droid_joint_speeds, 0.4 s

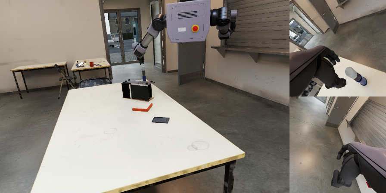R joints 64 7 62 6 -90 -2, 729 -331 495, 0 1 -100, 100 -1 0, 20, tips 15 22 108, 23 71 109, 5 43 74, -11 40 66, -27 37 59. L joints 25 41 72 46 -65 -13, 566 579 260, 0 0 -100, -100 0 0, 56, tips 15 -11 125, 24 -82 125, 5 -82 125, -11 -40 66, -27 -37 60. Torso joints 589. Base. Camera -1428 -140 591, 89 32 -33, 31 -95 -7

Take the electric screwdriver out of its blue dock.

[0.00, 0.00, 0.00, 0.00, 0.00, 0.00, 0.79, 0.000, 0.000, 0.000, 0.000, 0.000, 0.000, 0.000, 0.000, 0.000, 0.000, 0.000, 0.000, 0.000, 0.000, 0.000, -0.09, -0.07, 0.07, -0.07, 0.05, 0.06, 0.42, 0.000, 0.000, 0.000, 0.000, 0.000, 0.000, 0.000, 0.000, 0.000, 0.000, 0.000, 0.000, 0.000, 0.000, 0.000, 0.000, 0.000, 0.000, 0.000]
